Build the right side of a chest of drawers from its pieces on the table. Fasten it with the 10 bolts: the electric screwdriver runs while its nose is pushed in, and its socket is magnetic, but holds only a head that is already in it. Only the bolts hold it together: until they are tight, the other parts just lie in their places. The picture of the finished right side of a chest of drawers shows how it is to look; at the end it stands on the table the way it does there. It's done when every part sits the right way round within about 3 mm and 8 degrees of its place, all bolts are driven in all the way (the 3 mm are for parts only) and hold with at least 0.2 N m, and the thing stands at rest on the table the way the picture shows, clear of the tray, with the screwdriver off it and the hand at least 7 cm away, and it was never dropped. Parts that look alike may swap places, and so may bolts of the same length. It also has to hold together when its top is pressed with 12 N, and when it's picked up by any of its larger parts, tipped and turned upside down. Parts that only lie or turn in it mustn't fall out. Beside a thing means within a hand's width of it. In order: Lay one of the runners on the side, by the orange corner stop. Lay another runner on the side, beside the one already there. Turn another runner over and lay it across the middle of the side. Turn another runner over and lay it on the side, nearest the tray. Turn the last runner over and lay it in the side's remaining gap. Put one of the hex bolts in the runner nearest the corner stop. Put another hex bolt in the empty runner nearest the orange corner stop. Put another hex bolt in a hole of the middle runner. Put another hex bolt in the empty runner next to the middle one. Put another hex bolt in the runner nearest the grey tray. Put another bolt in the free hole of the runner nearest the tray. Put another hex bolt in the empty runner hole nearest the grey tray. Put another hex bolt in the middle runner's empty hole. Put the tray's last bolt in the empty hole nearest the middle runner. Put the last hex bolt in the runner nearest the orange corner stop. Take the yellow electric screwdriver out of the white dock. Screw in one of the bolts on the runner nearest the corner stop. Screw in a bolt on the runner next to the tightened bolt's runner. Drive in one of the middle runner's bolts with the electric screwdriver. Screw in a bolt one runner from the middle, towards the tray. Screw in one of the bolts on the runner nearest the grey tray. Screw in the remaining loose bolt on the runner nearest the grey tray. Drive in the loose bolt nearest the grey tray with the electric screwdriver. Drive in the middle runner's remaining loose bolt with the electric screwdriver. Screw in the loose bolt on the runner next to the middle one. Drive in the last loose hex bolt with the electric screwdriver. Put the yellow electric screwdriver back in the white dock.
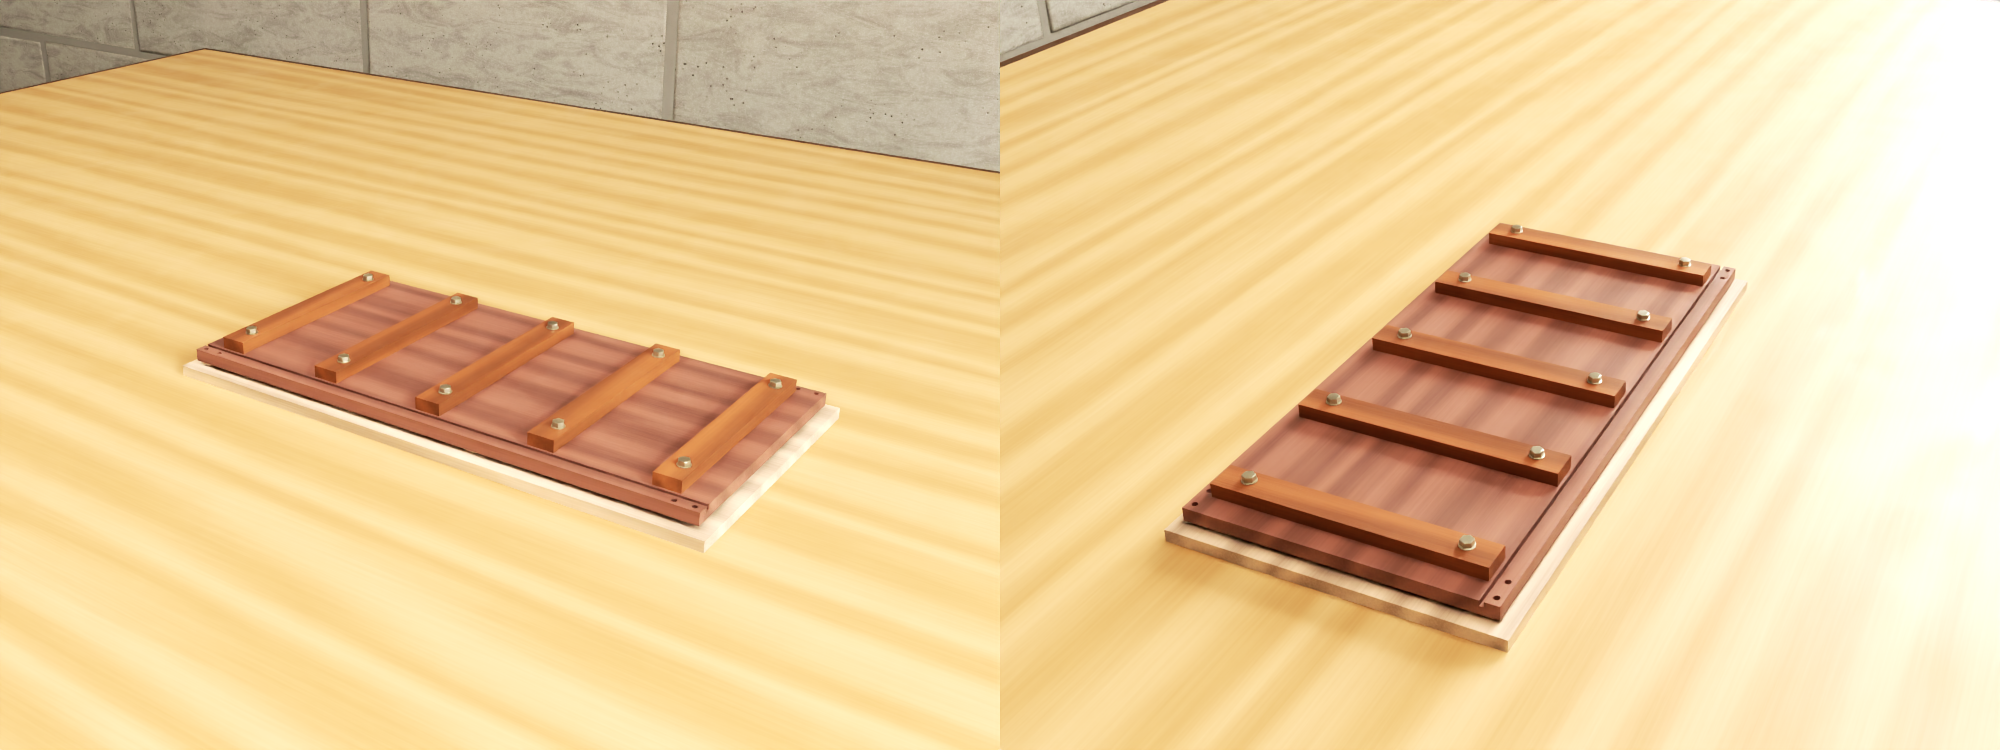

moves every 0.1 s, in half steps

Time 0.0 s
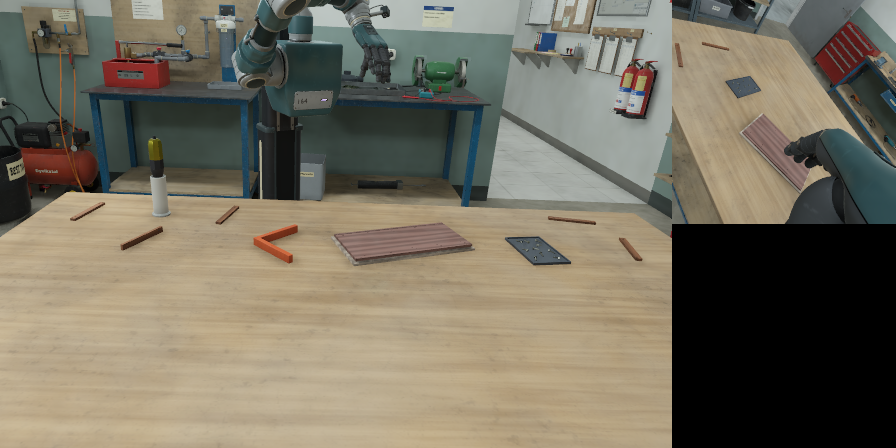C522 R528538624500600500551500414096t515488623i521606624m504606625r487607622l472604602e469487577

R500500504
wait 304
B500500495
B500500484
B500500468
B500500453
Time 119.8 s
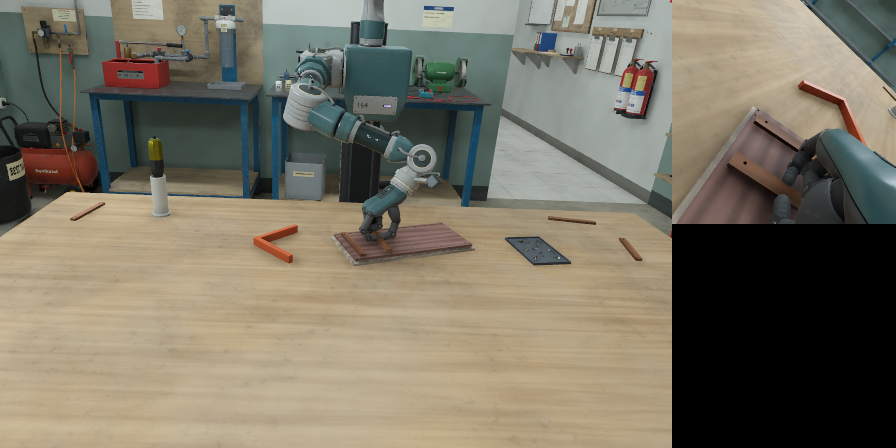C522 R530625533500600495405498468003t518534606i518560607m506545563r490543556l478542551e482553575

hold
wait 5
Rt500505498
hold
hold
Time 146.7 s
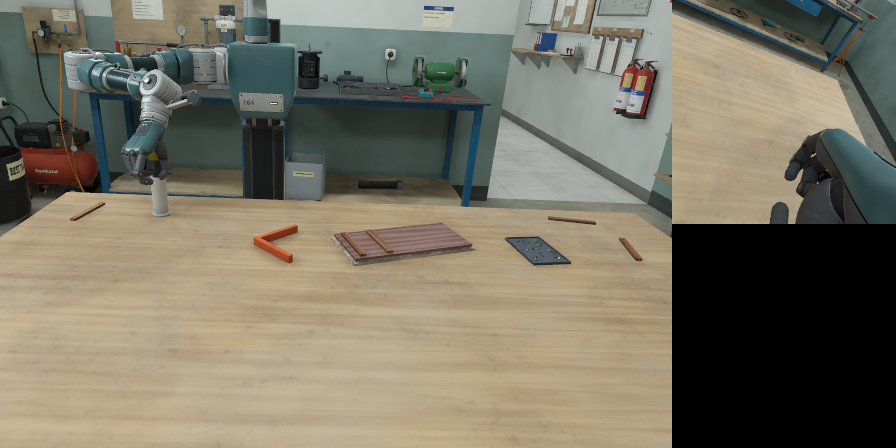C522 R399590523517598494470499405013t517527606i517567607m506543574r490540566l478539559e336539601

R406504508497438490500
R411508514499440490500
R413512518499442490500
R417516522501442490500
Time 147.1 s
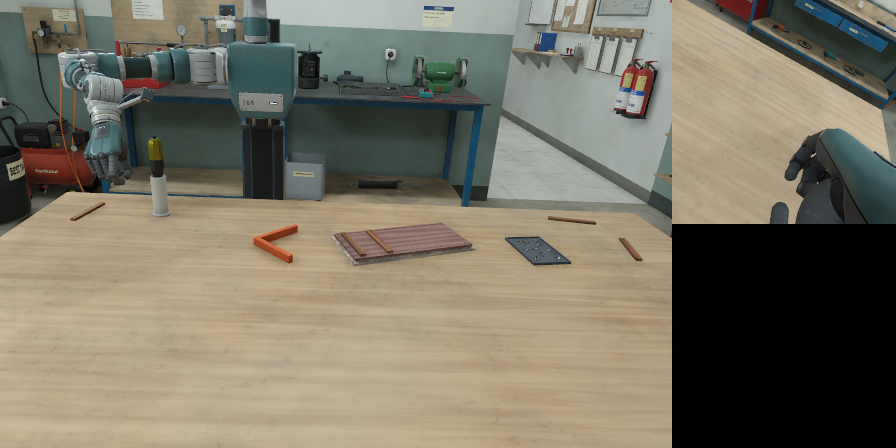C522 R381592526524597503511500401013t517527606i517567607m506543574r490540566l478539559e324541618

R417520524501442490500
R418524530503440492500
R416528536503438492500
R419530544503438492500
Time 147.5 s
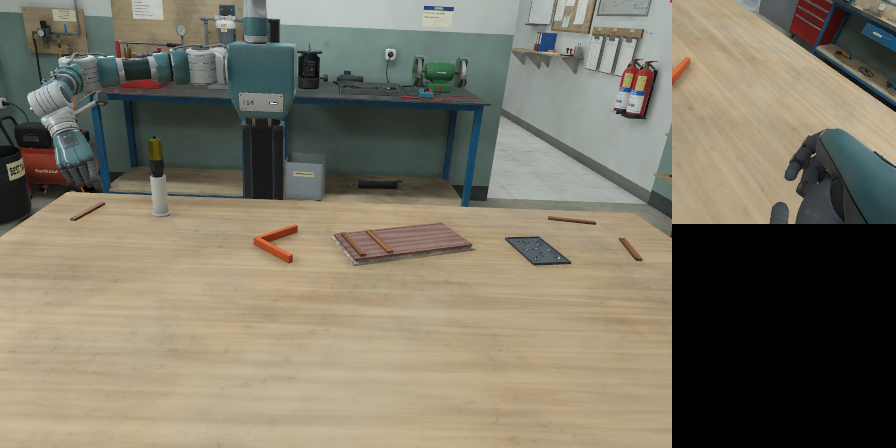C522 R364597532526595516550501413013t517527606i517567607m506543574r490540566l478539559e321544625

R423532549503436492500
R428538557505436492500
R428546563508436493500
R430552569508438495500
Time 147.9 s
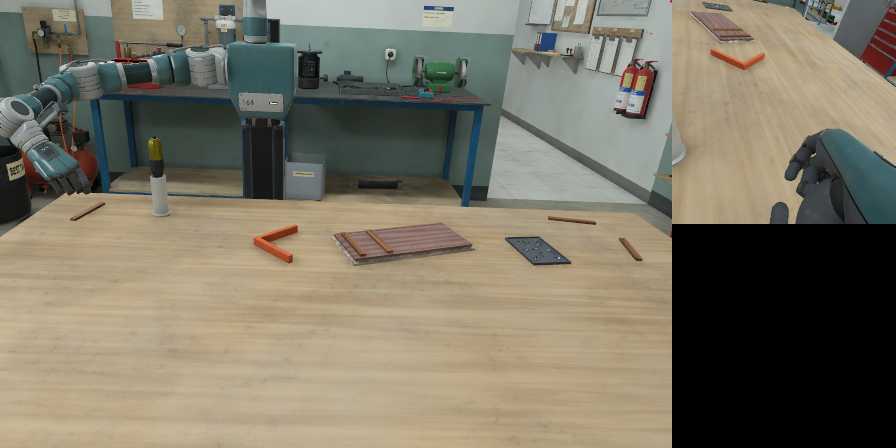C522 R348606544522593530581500442013t517527606i517567607m506543574r490540566l478539559e323549622

R437554572508440497500
R447560574508446497500
R455562571508452499500
R466558556506464500500e511520481
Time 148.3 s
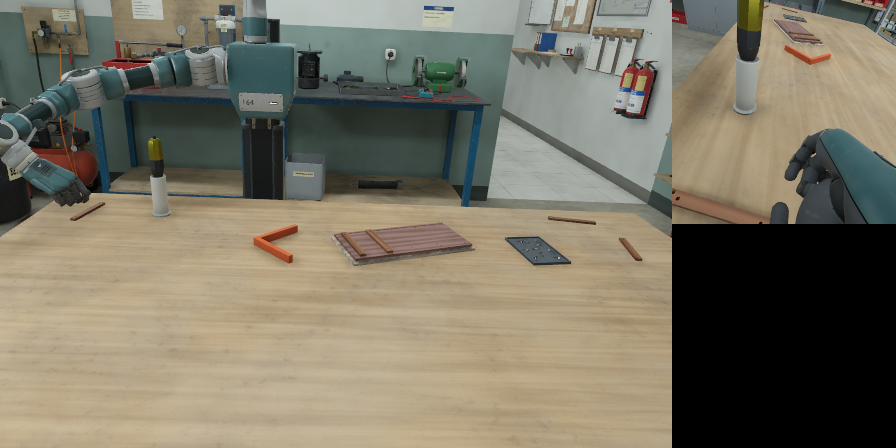C522 R336618558512591540596499473013t517527606i517567607m506543574r490540566l478539559e326554618

R478544536504478502500
R489524517502490502500
hold
hold
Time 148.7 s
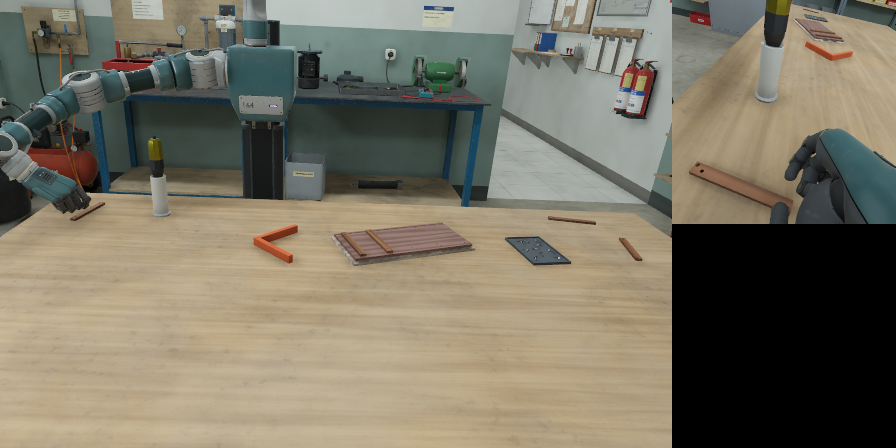C522 R334622561509591541598500480013t517527606i517567607m506543574r490540566l478539559e326556617

R504500502
hold
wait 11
R502500502
R502506502
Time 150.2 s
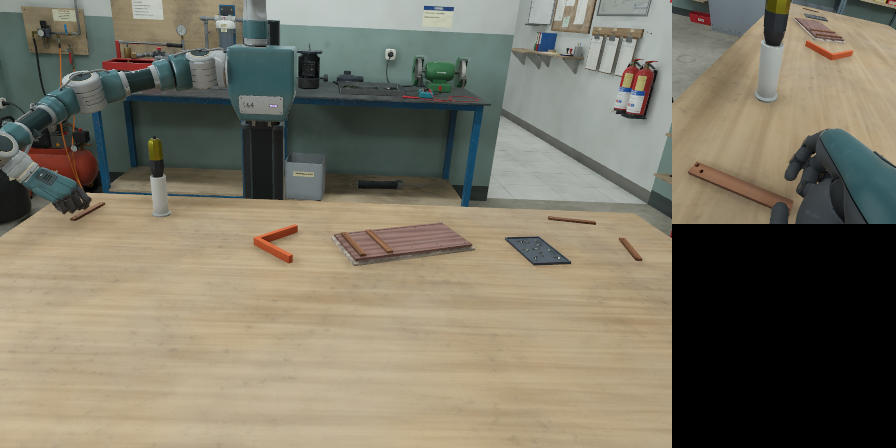C522 R334623561508591542598500480013t517527606i517567607m506543574r490540566l478539559e326556617

R502514502500498500500
R502518504
R502518504
R502516502
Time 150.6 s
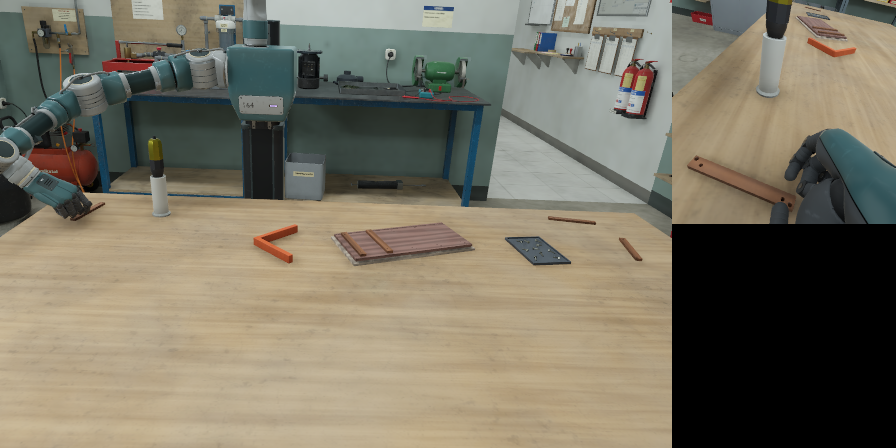C522 R334626561508590542598500481013t517527606i517567607m506543574r490540566l478539559e327558616

R502514500
R502514502
R500510502
R500506504
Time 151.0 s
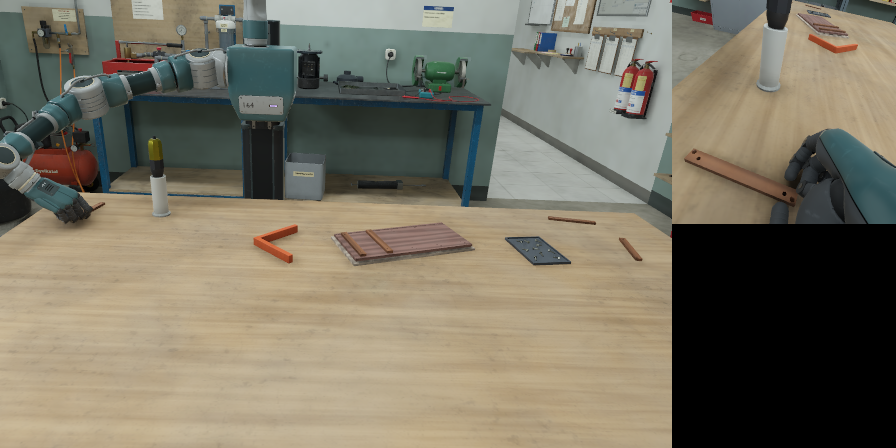C522 R334629561508590542598500481013t517527606i517567607m506543574r490540566l478539559e328559614

R502500502
hold
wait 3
R502500502
R502502502
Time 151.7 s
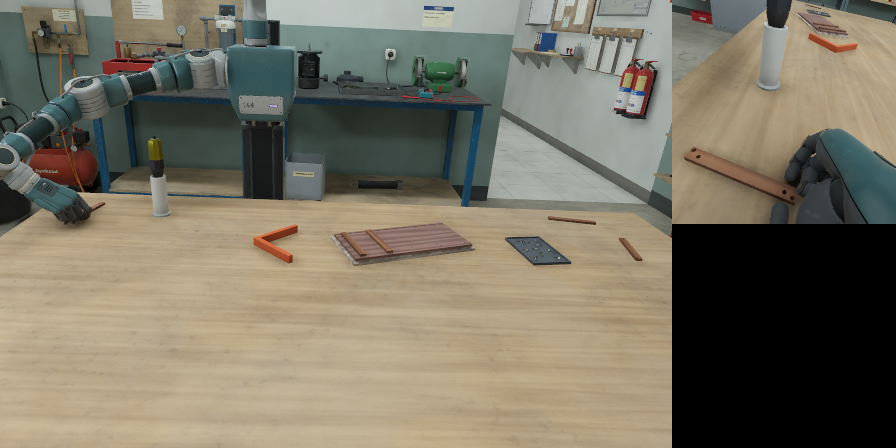C522 R334630561508591542598500481013t517527606i517567607m506543574r490540566l478539559e329559614

R502504504
R502504504
R502504504
Rt500503500i500497500
R502504502t500502500i500498500
